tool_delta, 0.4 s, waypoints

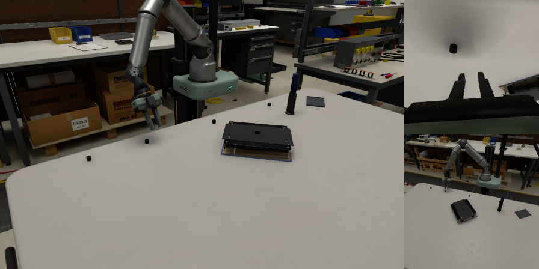R -183 499 1047, 38 84 -40, 72 0 69, 26. Base. Camera 576, 0 46 89, 100 -1 0

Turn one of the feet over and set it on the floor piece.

R545467495510477512501 B500500500
